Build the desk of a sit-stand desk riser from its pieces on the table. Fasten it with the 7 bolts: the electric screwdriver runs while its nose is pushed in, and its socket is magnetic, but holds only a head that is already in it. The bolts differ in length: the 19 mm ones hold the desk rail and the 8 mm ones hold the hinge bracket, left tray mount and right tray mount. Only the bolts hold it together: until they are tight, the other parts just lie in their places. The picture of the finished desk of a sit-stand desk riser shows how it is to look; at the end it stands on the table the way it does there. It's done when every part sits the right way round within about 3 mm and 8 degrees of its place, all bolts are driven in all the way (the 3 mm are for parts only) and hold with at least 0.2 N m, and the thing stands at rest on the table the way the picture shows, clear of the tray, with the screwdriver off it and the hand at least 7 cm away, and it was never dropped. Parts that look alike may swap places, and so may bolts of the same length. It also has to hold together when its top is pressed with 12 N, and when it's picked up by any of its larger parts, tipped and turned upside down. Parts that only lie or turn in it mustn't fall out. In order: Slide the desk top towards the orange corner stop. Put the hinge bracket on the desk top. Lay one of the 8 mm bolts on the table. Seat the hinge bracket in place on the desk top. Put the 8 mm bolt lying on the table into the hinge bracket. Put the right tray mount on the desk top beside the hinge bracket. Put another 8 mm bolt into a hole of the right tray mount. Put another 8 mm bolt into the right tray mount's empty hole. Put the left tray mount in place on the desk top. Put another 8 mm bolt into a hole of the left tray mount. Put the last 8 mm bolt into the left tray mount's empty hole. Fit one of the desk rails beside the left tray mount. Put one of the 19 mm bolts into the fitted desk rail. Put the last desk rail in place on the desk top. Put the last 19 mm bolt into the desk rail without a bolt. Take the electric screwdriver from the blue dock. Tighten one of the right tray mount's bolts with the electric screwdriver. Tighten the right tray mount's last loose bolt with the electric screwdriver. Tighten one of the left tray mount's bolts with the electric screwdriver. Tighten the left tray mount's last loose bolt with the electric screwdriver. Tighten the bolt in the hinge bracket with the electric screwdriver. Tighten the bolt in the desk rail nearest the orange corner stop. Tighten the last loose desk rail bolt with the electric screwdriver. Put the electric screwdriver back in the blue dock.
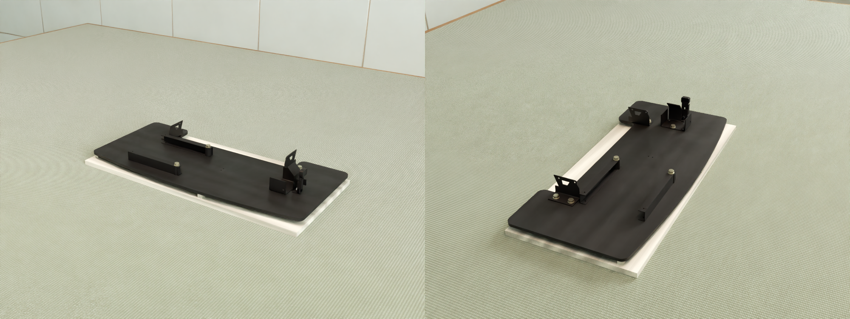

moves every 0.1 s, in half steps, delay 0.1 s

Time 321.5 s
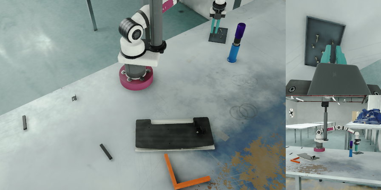C549 R593709542499600500402499520012

hold
hold
hold
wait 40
R501504498
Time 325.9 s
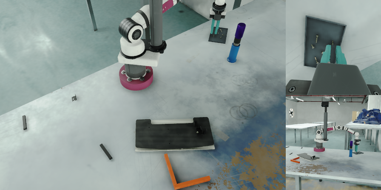C549 R593709542499600500402499520012

R503508495
R503510495
R500510496
R500508496
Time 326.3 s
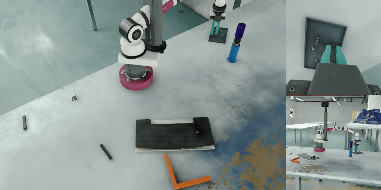C549 R593711542499600500402499520012

R502506497
R501504498
R501504498
hold
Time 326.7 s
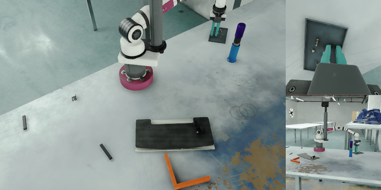C549 R593712541499600500402499520012

R498502499
R498502499
hold
R501502498
R499504497
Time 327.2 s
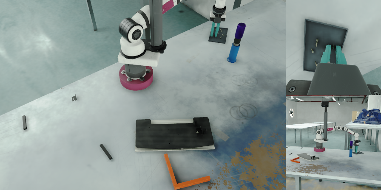C549 R593713541499600500402499520012

R499504497
hold
R501504498
hold
R500500500
hold
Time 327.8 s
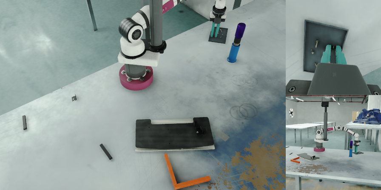C549 R593713540499600500402499520012

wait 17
R500500500500500500488
hold
hold
hold
